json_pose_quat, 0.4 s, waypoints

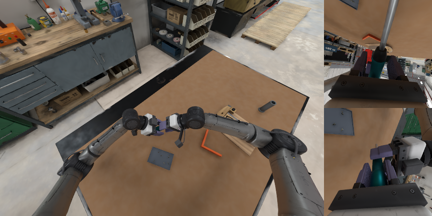R 421 -14 226, 0 73 -69, -1 69 73, 36. L 426 13 198, 0 -73 -69, 100 4 -4, 52. Base. Head 0 60. Camera 227 0 762, 50 0 -87, 0 -100 0
{"right": {"position": [0.421, -0.014, 0.226], "rotation": [0.002, -0.002, 0.918, 0.396], "gripper": 0.036}, "left": {"position": [0.426, 0.013, 0.198], "rotation": [0.272, 0.632, 0.666, -0.288], "gripper": 0.052}, "base": [0.000, 0.000, 0.000], "head": [0.001, 1.046]}

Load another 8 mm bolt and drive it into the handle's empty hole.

{"right": {"position": [0.421, -0.014, 0.227], "rotation": [0.002, -0.003, 0.918, 0.397], "gripper": 0.000}, "left": {"gripper": 0.011}}
